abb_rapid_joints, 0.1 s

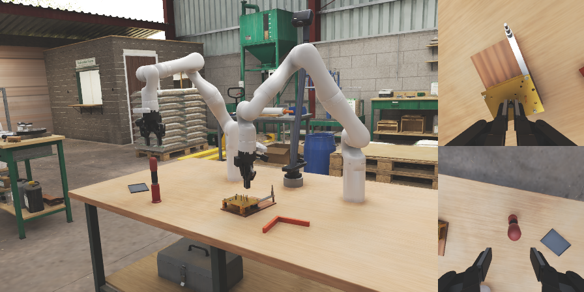R joints -29 31 -32 73 16 81 9, 553 -421 1050, 0 0 -100, 18 -98 0, 62. L joints 38 35 0 96 -10 50 -2, 413 1 881, -8 -10 -99, 49 86 -13, 8. Camera 1568 829 1297, -75 -63 -18, -64 77 -5
T_ROB_R: MoveAbsJ [-28.7,30.8,-31.5,72.9,15.7,80.6,8.6], vmax, fine, tool0;
T_ROB_R: g_MoveTo 61.9;
T_ROB_L: MoveAbsJ [38.5,34.8,0.4,95.7,-9.9,49.7,-1.6], vmax, fine, tool0;
T_ROB_L: g_MoveTo 8.1;

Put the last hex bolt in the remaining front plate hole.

T_ROB_L: MoveAbsJ [40.4,33.9,-0.5,99.6,-2.7,45.8,5.7], vmax, fine, tool0;
T_ROB_L: g_MoveTo 0.2;
